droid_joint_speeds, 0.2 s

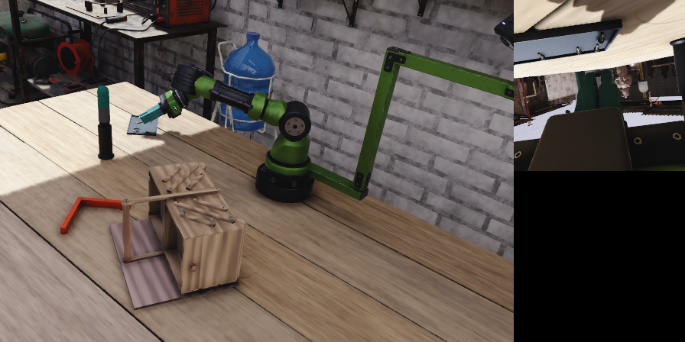R joints 53 76 -69 101 88 123 14, 85 -529 54, 72 -47 -51, 54 84 0, 6. Camera 1016 626 708, -71 -51 -49, -63 77 12

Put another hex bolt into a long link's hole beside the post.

[-0.26, -0.44, -0.06, 0.16, -0.94, 0.15, -0.39, 1.00]
